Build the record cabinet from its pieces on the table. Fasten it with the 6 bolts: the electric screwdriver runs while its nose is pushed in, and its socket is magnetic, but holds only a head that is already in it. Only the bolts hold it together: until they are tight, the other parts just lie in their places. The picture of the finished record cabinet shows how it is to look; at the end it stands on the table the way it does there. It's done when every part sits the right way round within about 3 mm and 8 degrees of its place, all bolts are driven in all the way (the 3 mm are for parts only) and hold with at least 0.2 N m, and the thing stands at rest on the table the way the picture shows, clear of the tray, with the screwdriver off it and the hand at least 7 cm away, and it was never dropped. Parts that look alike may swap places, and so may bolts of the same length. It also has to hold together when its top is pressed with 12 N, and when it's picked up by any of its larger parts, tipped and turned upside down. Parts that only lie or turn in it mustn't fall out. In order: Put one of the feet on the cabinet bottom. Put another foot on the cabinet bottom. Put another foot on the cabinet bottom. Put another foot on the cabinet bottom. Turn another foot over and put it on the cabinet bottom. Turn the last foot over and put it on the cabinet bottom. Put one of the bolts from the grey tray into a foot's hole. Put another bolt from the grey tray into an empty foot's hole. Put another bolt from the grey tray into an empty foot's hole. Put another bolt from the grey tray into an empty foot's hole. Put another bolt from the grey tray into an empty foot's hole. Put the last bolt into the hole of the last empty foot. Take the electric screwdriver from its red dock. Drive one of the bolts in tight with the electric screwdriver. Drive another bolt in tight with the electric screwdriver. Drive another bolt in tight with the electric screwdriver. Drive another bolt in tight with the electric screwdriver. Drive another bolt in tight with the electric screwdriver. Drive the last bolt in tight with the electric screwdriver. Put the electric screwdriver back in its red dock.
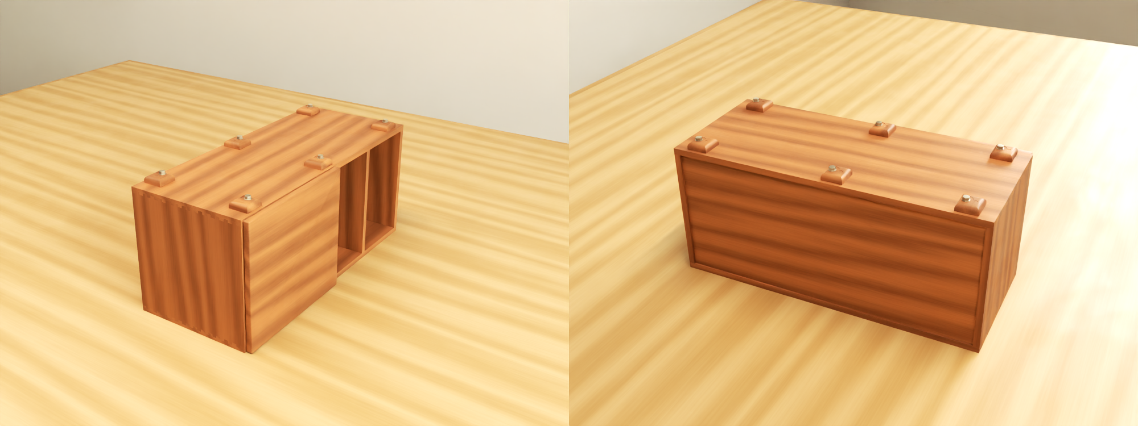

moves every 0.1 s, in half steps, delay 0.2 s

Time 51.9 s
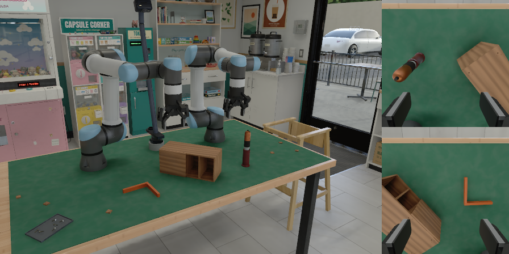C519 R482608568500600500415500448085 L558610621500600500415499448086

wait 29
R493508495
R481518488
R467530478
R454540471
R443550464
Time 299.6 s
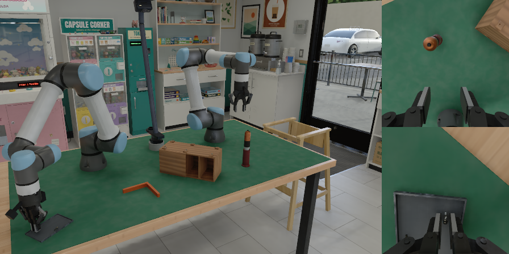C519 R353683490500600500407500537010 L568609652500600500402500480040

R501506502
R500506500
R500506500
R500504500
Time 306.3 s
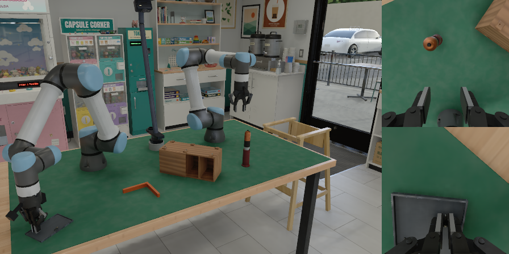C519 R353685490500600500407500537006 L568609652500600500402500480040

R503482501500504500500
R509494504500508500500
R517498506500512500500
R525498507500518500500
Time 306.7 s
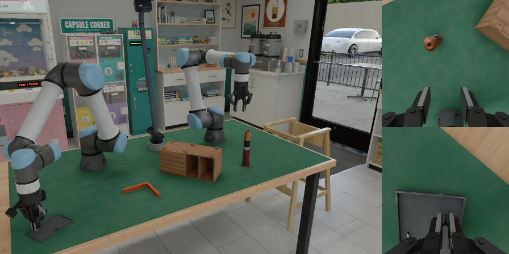C519 R354682490500600500408500539007 L568609652500600500402500480040

R527500508500522500500
R526500509500522500500
R520500507500516500500
R514500504500510500500
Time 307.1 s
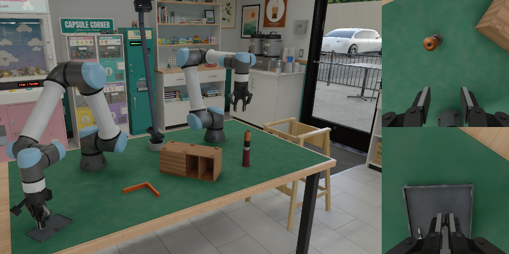C519 R359682492499600500414500551006 L568609652500600500402500480040

R508506502
R503512501
R500514500
R498510501
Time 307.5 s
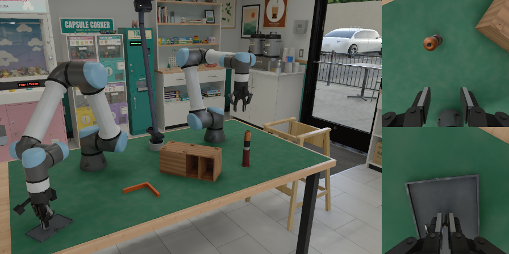C519 R361682492499600499417500556006 L568609652500600500402500480040

R498506501
R500504500
R500502500500502500500
hold
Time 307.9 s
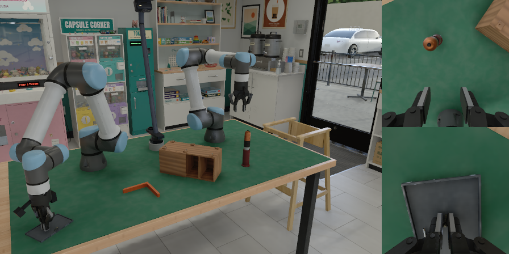C519 R361685493499600500417500556007 L568609652500600500402500480040

hold
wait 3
R500500500500500500507
hold
hold
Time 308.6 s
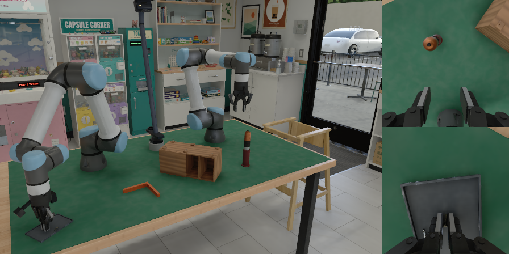C519 R361685493499600500418500557006 L568609652500600500402500480040

hold
R500496500
R499486498500498500500
R499478498498490501500
R500486500493474504500
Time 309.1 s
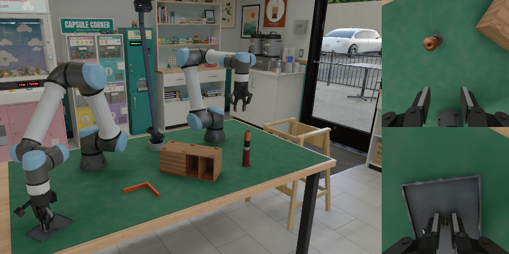C519 R361685493499600500418500557014 L568609652500600500402500480040

R500496500491458508500
R500498500491446512500
R502496499490440515500
R501496502489438518500
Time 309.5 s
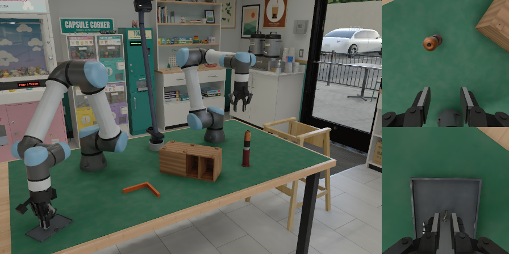C519 R361682492497600495409499541014 L568609652500600500402500480040

R501496502492438518500
R500496500493436520500
R500498500493438520522
R501498502494440522500
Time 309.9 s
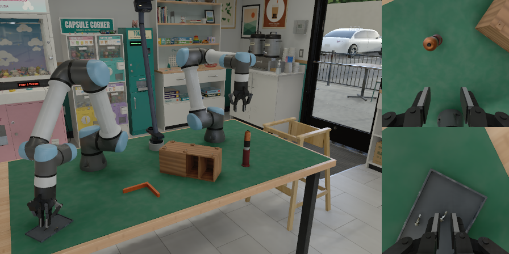C519 R361681493489598485401488496014 L568609652500600500402500480040

R501498502494438526500
R503498501495438528500
R501498502498442529500
R501498502499442531500
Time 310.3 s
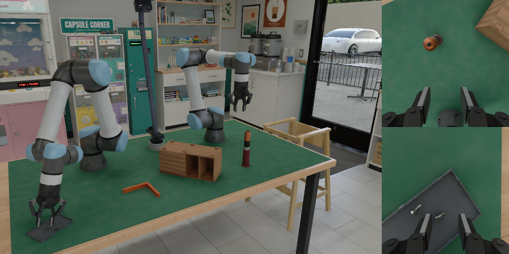C519 R361680493482595474416472453036 L568609652500600500402500480040

R501498502500442532500
R501498502501442534500
R501498502504444535500
R501500502505444536500
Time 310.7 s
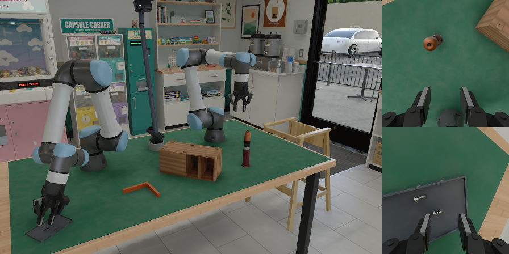C519 R362679493475590464452456424036 L568609652500600500402500480040

R501498502504446539500
R502498503505446541500
R502498503507448540500
R500498500508452542500
